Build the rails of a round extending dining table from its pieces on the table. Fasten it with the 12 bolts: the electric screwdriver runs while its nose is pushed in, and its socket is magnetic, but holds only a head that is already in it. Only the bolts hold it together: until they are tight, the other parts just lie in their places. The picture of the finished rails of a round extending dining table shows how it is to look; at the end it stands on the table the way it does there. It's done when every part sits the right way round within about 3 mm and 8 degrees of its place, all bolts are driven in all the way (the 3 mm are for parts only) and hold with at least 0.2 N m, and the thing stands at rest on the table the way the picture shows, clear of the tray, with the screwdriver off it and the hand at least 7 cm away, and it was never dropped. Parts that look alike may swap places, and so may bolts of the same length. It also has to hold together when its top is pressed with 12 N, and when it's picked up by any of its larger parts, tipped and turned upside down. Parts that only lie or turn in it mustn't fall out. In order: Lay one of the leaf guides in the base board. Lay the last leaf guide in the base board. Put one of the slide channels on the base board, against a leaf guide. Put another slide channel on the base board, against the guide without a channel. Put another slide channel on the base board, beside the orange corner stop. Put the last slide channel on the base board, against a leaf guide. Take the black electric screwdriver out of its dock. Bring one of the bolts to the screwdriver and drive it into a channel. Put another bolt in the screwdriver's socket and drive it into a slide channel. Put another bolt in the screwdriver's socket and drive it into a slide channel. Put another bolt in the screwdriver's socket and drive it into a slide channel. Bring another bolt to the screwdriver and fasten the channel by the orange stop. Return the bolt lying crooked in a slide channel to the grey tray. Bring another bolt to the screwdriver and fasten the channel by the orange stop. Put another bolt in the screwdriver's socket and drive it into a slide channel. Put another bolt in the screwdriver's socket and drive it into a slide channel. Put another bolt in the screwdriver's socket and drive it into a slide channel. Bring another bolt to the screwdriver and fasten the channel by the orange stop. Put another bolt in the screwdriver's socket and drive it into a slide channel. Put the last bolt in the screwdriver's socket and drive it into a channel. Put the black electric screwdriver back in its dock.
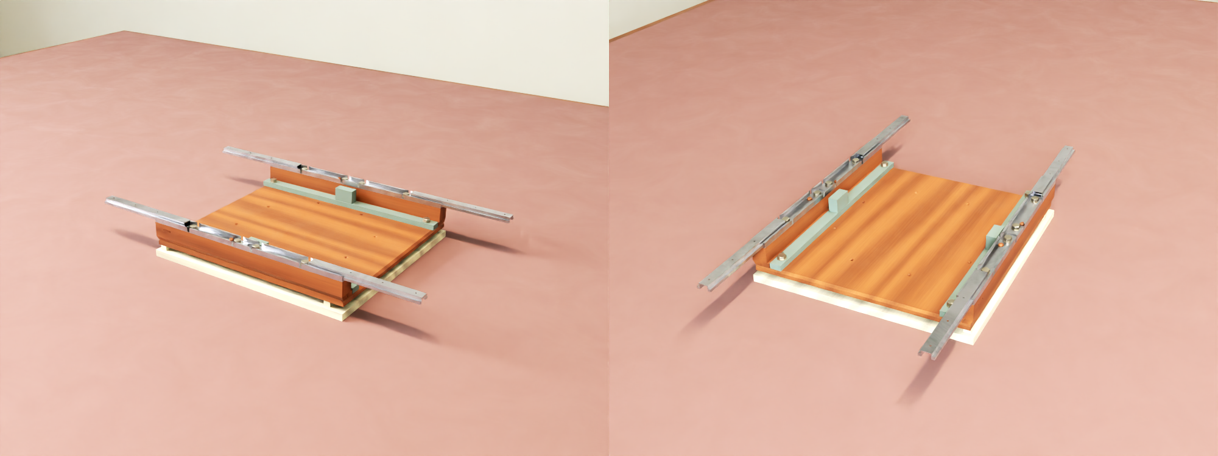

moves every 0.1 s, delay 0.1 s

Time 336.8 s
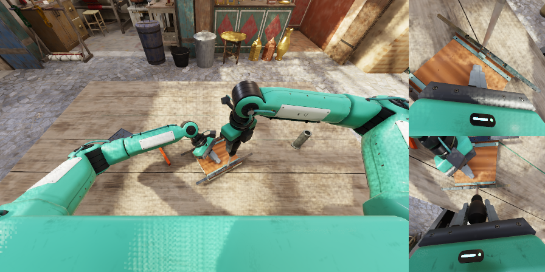C552 R520613324500600500582500558037e612570318 L511657331561570464449500414000e393614312 E500552

hold
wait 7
R500500499
R500503499
R501503499500500499500
R501500500
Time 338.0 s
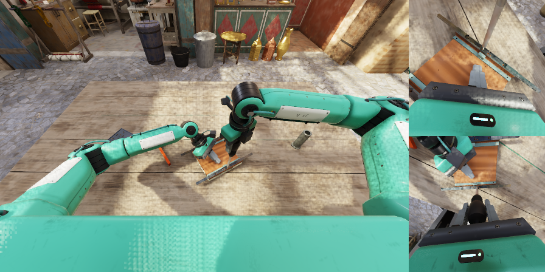C552 R520615324500600500582500558037e612570318 L511657331561570464449500414000e393614312 E500552

R500498500
R499499499
R499500499
R500500499
R501500499
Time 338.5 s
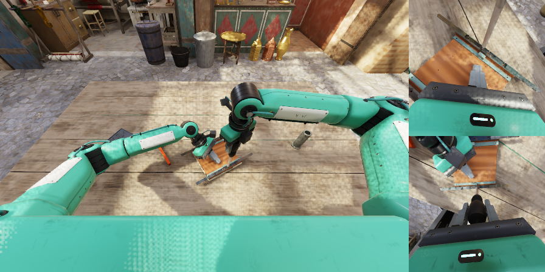C552 R520615324501600500582500558037e611570318 L511657331561570464449500414000e393614312 E500552

R502501499
R502501500
R501500501
hold
R499501501
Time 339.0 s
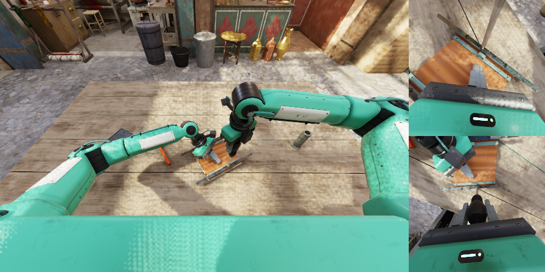C552 R520615324500600499582500558037e612571318 L511657332561570464449500414000e393614312 E500552

R499501500501500500500
R498500500
R499498499
R500499498
R501500497
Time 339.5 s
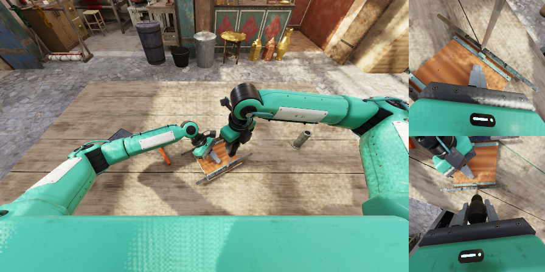C552 R520615324501600500582499558037e611571318 L511657331561570464449500414000e393614312 E500552

R501500498
R502500499
R502500500
R501500501
R499499500
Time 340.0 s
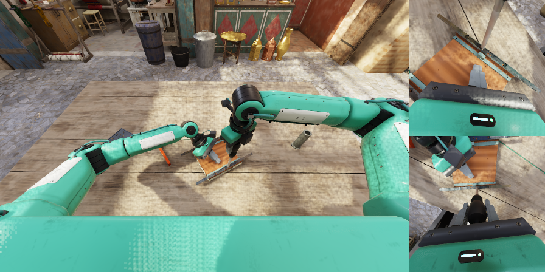C552 R520616324500600500582500558037e612571317 L511657331561570464449500414000e393614312 E500552

R499499500
hold
hold
R500499499
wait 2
R500501499
R500504499
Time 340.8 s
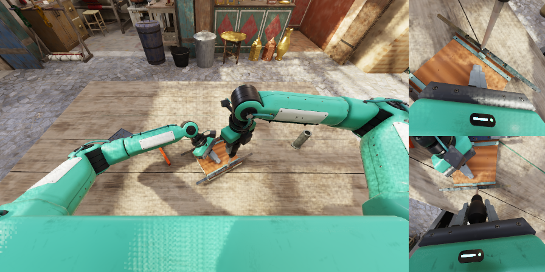C552 R520616324500600500582500558037e612571317 L511657331561570464449500414000e393614312 E500552

R500504500
R500503500
hold
hold
R500503499
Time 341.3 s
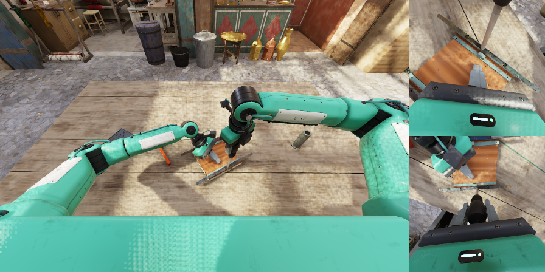C552 R520617324500600500581500558037e612572318 L511657332561570464449500414000e393614312 E500552

hold
hold
R501503500
hold
hold
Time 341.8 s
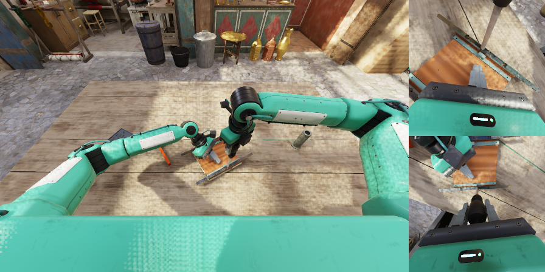C552 R520617324500600500581500558037e612572317 L511657332561570464449500414000e393614312 E500552

R500503499
hold
hold
hold
R500503500
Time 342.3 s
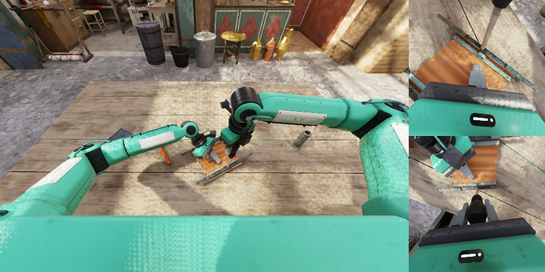C552 R520617324500600500581499558037e612572318 L511657332561570464449500414000e393614312 E500552

hold
hold
R501503499
hold
hold
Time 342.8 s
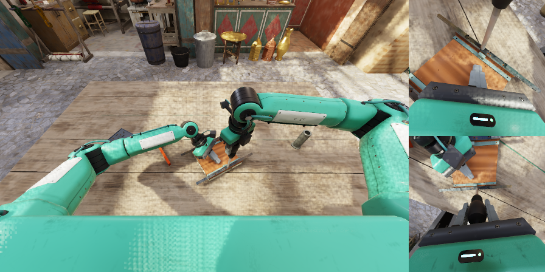C552 R520618324500600500581500558037e612572317 L511657332561570464449500414000e393614312 E500552

R500503500
hold
hold
R500503499
hold
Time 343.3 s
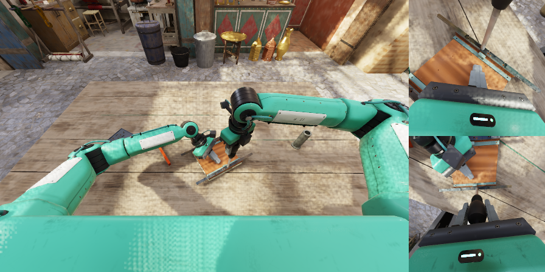C552 R520618324500600500581500558037e612572317 L511657332561570464449500414000e393614312 E500552

hold
R501503500
hold
R500504500
R500503499
